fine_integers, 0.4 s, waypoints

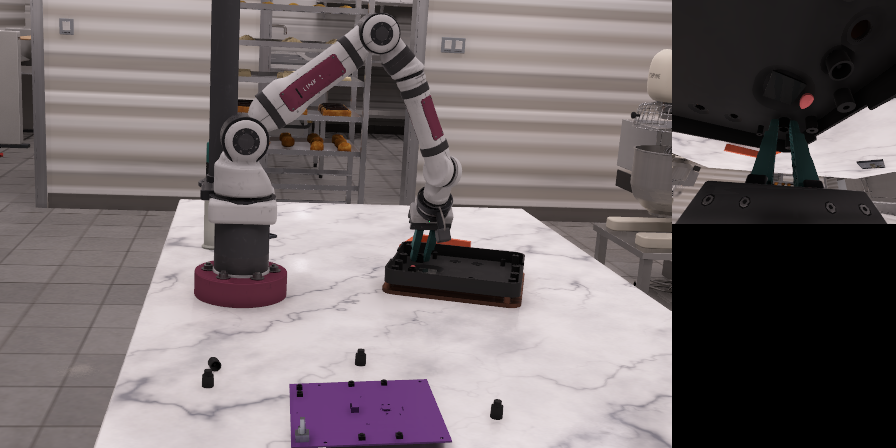R 369 166 38, 0 57 -82, -100 0 0, 15. Camera -8 -1574 498, 11 97 -22, 99 -10 5
36878,16588,3840,-18784,18681,5852,1544

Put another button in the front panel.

36872,16577,3844,-18789,18682,5841,3043
